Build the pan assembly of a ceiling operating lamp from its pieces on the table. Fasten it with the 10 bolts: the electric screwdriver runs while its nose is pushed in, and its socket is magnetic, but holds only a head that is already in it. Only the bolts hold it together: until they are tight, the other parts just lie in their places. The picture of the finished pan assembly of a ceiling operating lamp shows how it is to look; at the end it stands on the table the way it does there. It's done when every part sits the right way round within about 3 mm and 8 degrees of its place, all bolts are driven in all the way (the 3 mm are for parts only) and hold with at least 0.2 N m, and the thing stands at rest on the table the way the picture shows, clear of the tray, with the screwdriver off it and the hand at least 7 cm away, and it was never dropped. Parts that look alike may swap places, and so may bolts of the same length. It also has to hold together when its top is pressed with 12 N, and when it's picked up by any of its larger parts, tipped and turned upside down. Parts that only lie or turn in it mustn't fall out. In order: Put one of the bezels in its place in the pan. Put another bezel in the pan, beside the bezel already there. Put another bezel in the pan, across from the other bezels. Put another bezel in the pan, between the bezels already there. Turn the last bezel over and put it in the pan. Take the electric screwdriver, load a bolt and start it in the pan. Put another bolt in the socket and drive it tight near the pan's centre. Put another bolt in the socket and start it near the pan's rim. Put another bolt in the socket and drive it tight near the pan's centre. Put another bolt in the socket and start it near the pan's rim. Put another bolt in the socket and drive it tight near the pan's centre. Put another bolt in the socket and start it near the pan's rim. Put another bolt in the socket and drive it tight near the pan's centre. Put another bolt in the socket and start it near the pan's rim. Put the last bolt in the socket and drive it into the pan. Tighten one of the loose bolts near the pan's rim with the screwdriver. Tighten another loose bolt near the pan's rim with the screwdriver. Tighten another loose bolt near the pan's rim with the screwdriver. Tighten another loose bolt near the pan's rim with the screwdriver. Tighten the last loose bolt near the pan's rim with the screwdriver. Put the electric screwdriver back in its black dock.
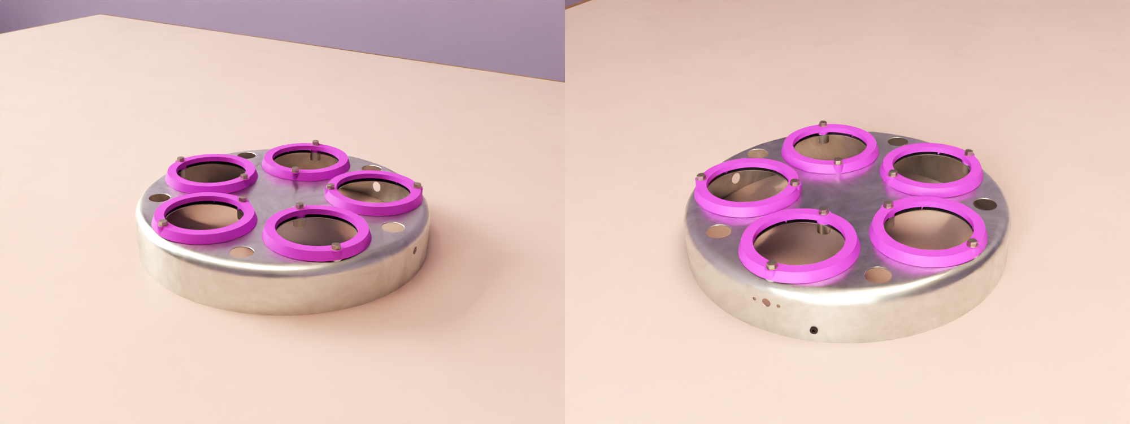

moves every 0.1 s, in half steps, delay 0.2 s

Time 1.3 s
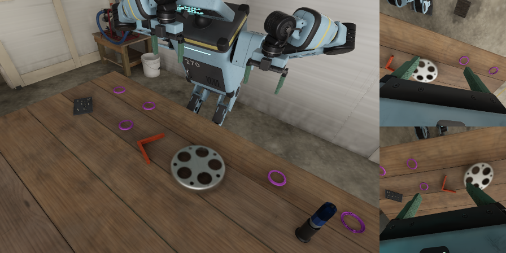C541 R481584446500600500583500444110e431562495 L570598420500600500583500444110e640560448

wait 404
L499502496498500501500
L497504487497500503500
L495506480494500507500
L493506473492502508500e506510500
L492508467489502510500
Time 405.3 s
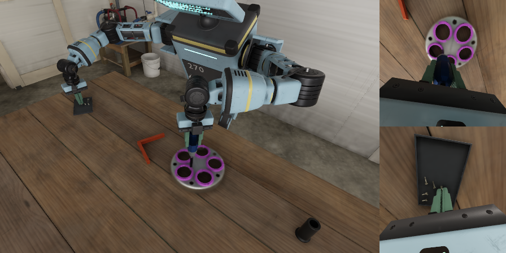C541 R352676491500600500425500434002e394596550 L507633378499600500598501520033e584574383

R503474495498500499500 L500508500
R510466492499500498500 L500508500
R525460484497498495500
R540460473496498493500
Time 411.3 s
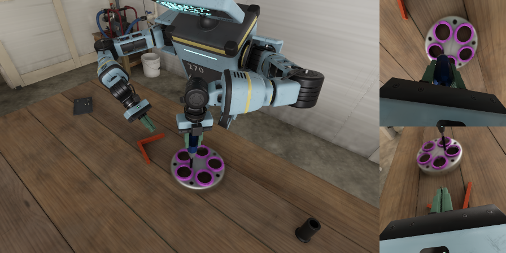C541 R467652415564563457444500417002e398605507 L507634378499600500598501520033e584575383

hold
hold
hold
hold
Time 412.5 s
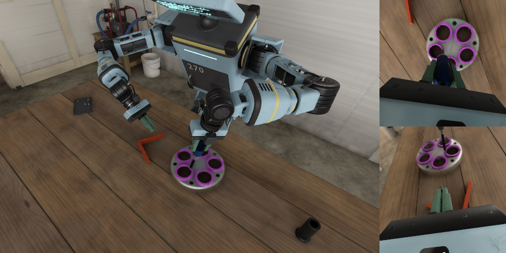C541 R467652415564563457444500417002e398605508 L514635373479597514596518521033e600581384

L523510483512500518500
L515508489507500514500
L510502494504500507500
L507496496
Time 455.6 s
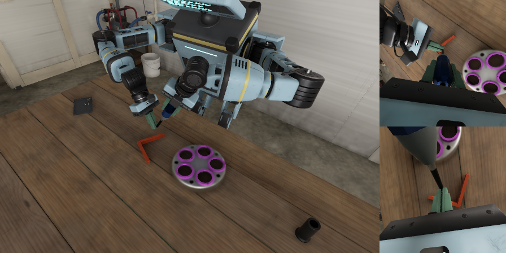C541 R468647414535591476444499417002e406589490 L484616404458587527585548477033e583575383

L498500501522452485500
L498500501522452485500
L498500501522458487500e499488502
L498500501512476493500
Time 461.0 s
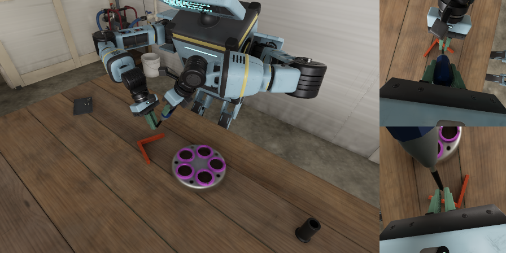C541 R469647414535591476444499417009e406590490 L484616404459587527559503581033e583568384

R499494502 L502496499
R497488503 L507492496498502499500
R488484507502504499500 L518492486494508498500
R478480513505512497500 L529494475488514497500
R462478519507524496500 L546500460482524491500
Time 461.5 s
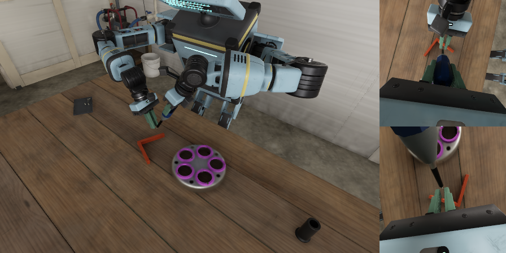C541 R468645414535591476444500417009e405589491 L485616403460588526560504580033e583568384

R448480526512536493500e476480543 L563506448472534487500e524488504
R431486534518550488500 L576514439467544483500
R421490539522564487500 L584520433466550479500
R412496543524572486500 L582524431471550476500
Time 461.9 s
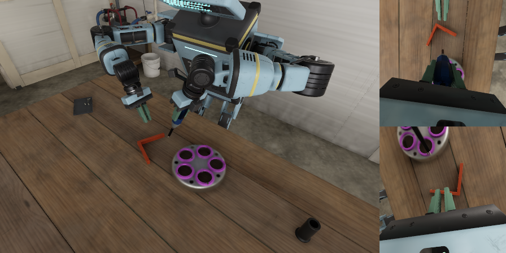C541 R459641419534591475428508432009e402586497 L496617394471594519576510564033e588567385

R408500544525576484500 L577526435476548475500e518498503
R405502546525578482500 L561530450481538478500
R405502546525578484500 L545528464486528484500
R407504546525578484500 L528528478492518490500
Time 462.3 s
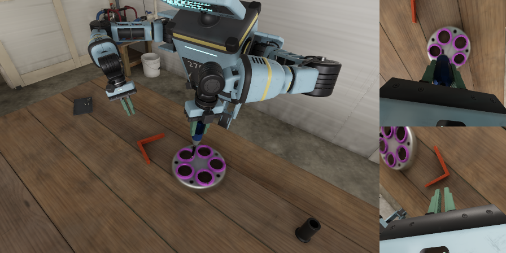C541 R439640428531591474405527482009e396585513 L513622379493600505595505531033e593567385

R407504546523580483500 L515522489497510495500
R411508549521580483500e494494564 L505516497499504498500
R412512553522580481500 L502510501e498500499
R416514559522578481500e500502562
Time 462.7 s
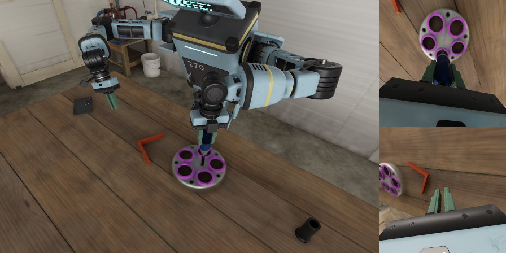C541 R419641438527592473418537543009e393585528 L518628375499600500598501520033e595569385

R420518560519578482500 L498496499
R425534567522580481500
R425526565519580482500
R428530570519580482500
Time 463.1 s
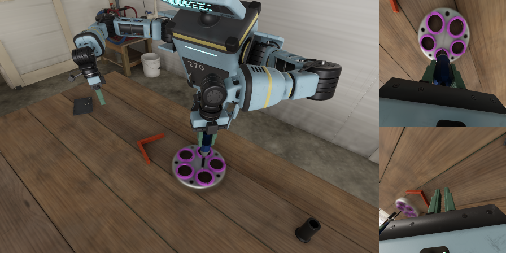C541 R401645451524593471463536586009e393585542 L518629375500600500598500520033e595569385

R428530570517578482500
R426528570516580479500
R428528570516580479500
R431530567515576481500
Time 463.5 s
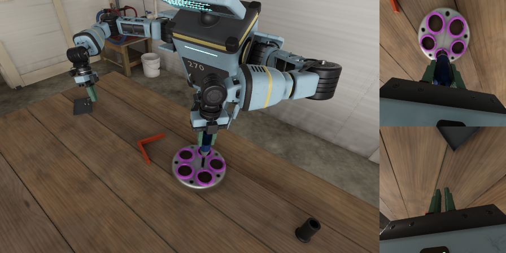C541 R385652466520593471524524594009e395587554 L518629375500600500598500520033e595569385

R434532561513572483500
R443534553512564485500
R455536544509552488500
R469538531506536491500
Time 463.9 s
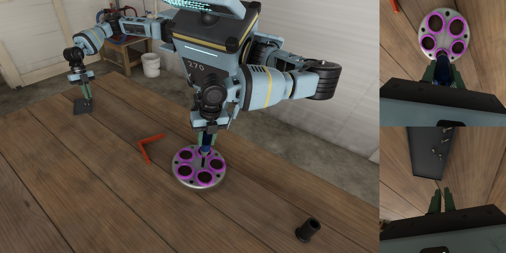C541 R370658481517594470574509567009e397589562 L518629375500600500598500520033e595569385

R482540520503522495500e499500496
R492538508501510498500
R497534503500504500500
R499526502
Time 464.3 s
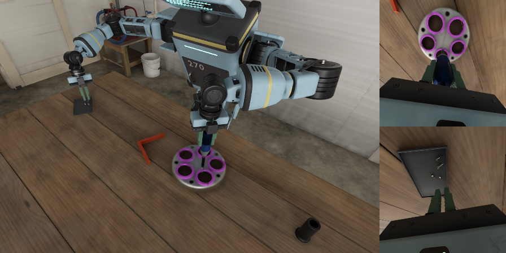C541 R365667487515594470588501548009e397590563 L518629375500600500598500520033e595569385

R500514500
R501508498
hold
hold
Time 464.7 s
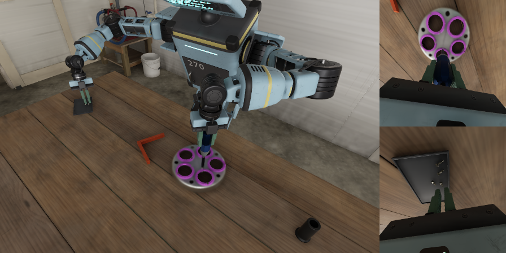C541 R364671487515594470588501547009e397591562 L518629375500600500598500520033e595568385

hold
hold
hold
hold
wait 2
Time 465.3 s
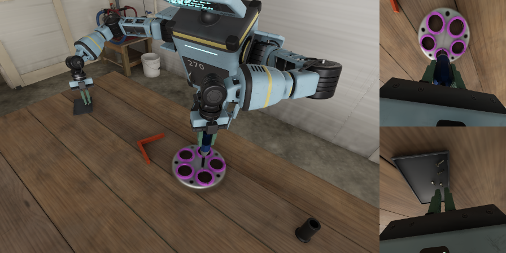C541 R364672487515594470588501547009e397591561 L518629375500600500598500520033e595568385

hold
hold
hold
hold
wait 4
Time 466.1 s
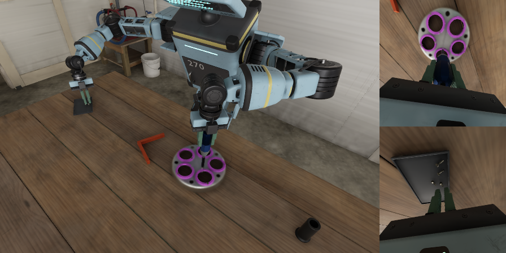C541 R364672487515594470588501547009e397591561 L518629375500600500598500520033e595568385

hold
hold
hold
hold
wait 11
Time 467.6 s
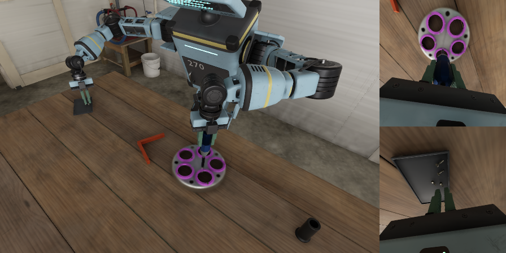C541 R364672487515594470588501547009e397591561 L518629375500600500598500520033e595568385

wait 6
R499502502501502498503 L500500500
R499510502501506498503 L502502501
R501514502501508498503 L502504501
R501512502500504500496 L500504500
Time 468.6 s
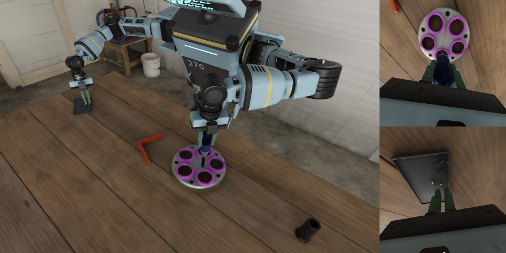C541 R364672487515594470589501546009e397591561 L518629375500600500598500520033e595568385

R500508500500502500500 L500504500
R498508499 L500504500
L498504499
hold
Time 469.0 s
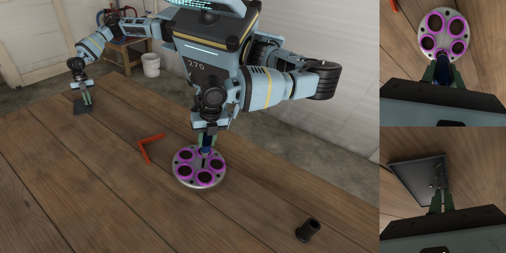C541 R365674487515594469590500543008e397591561 L519631375500600500598500520033e595569385

hold
hold
hold
hold
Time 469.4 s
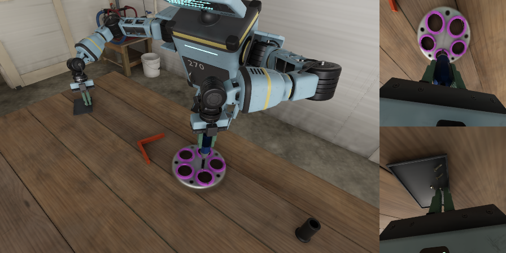C541 R365675487515594469590500543007e397592561 L518631375500600500598500520033e595569385

hold
hold
hold
hold
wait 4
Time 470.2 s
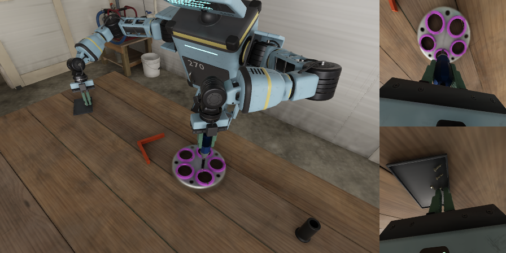C541 R365675487515594469590500543007e397592561 L519631375500600500598500520033e595569385

hold
hold
hold
hold
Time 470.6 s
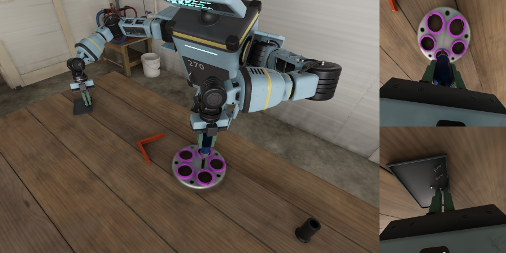C541 R365675487515594469590500543007e397592561 L519631375500600500598500520033e595569385

hold
hold
hold
hold
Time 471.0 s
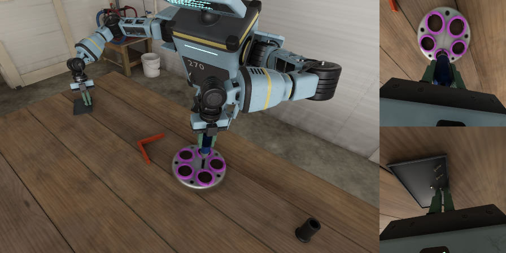C541 R365675487515594469590500543007e397592561 L518631375500600500598500520033e595569385

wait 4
R498502499500500500493
L500502500
L498506499
L498506499
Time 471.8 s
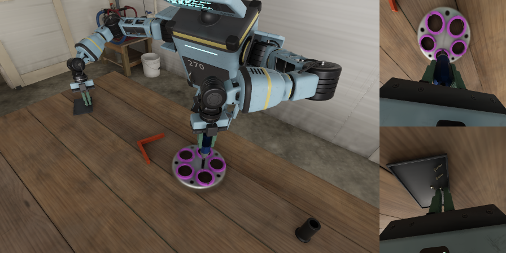C541 R364675487515594469590500543007e397592561 L519631375500600500598500520033e595569385

L500504500
L500502500
hold
hold
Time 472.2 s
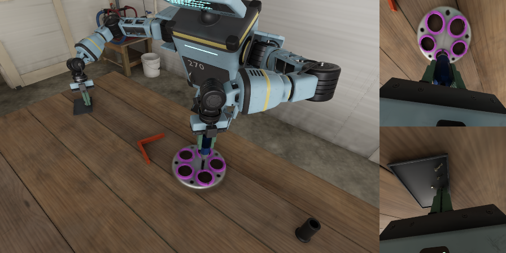C541 R364675487515594469590500543002e397592561 L518633375500600500598500520033e594570385

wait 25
R502496501 L500504500
R502488501 L500508500
R501474496499496502500 L500508500
R506462493499492502500 L500508500
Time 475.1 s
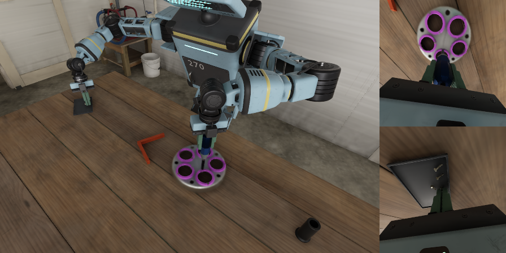C541 R365675487515594469590500543002e397591561 L518633375500600500598500520033e594570385

R517454484497482503500 L500508500
R528448472494468507500
R540448459493452513500
R553452448490438516500
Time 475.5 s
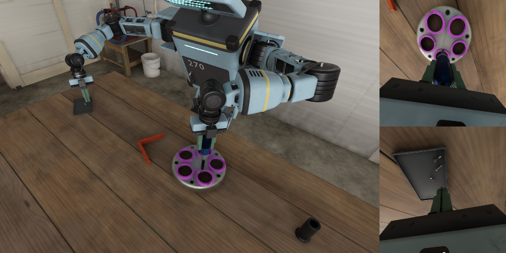C541 R366667486515594469587502549002e397590563 L518633375500600500598500520033e594570384

R564456436487428517500 L500508500
R570458431485422519500
R573460428483418518500e488490460
R574460428481418518500
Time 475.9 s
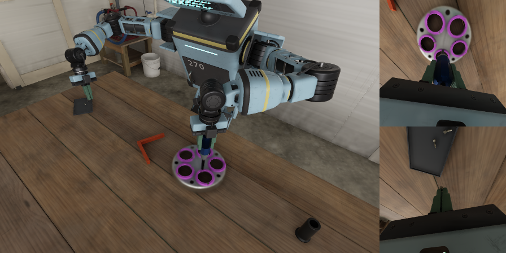C541 R377656475518594470557515581002e396588560 L518633375500600500598500520033e594570384

R574460428480418520500
R573460428478418519500
R572464430478418519500
R576468431477420519500 L500508500
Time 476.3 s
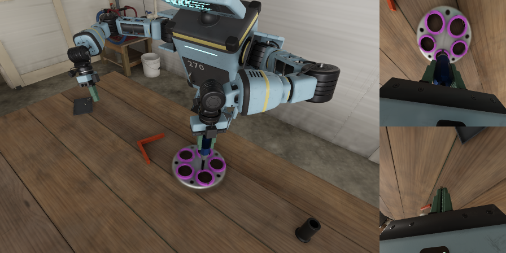C541 R393648459523593470497532595002e394587551 L518634375500600500598500520033e594571384

R579480436477420519500e497494439
R584492441475420518500
R589504445473420518500
R592514450473420518500
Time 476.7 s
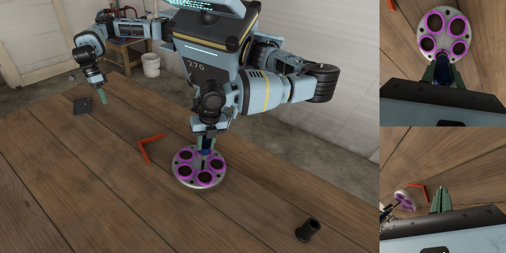C541 R410641445528591470439541568002e393586537 L518634375500600500598500520033e594571384

R593516452472422520500
R593522454470422519500e508512438
R595524454469422517500 L500508500
R595524454469422517500
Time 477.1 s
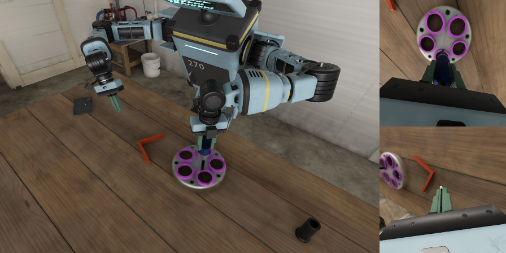C541 R430643433533590470408538512002e394589524 L518634375500600500598500520033e594570384

R593522454468424519500
R590522455469428517500
R578518462472438513500e525514443
R564514469476448512500
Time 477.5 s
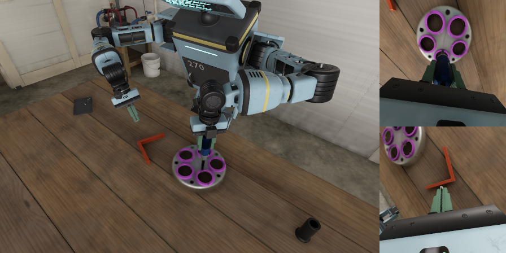C541 R450648423538588471415521451002e397593509 L518634375500600500598500520033e594571384

R545510479481464508500
R528510487488476505500
R512502493493488502500
R505500497
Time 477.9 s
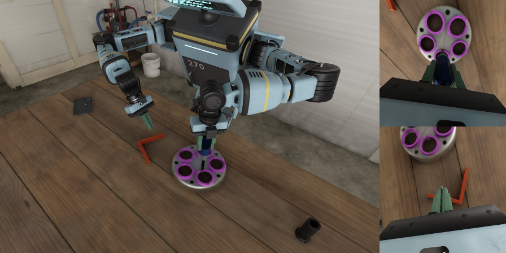C541 R465651417541586471440502420002e402596498 L518634375500600500598500520033e594571384

L500508500
hold
hold
hold
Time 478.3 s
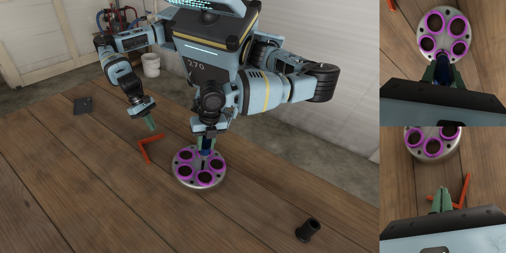C541 R466652416542586471444499417002e403596497 L518634375500600500598500520033e594571384

hold
hold
L500508500
hold
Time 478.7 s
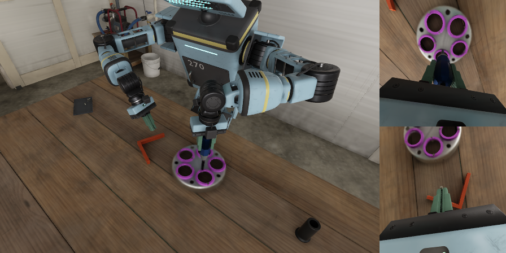C541 R466652416542586471444499417002e403596497 L518634375500600500598500520033e594571384

hold
hold
hold
hold
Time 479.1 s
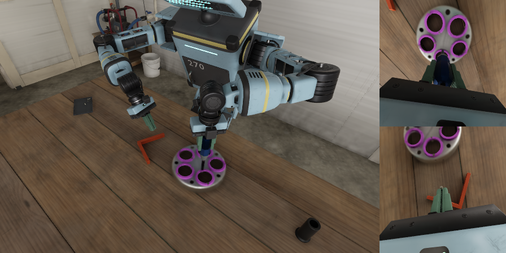C541 R466652416542586471444499417002e403596497 L518634375500600500598500520033e594571384

hold
L500508500
hold
hold
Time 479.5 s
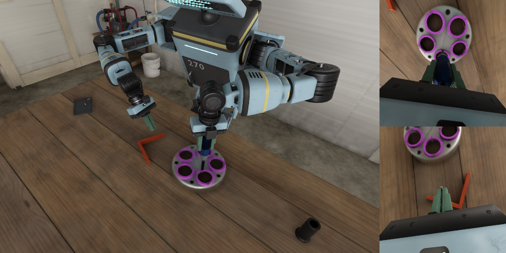C541 R466652416542586471444499417002e403596497 L518635375500600500598500520033e594571384

hold
hold
hold
hold
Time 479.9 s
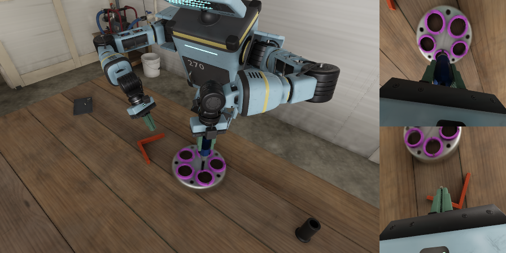C541 R466652416542586471444499417002e403596497 L518635375500600500598500520033e594571384

L500502500
L500496500
L500496500
hold
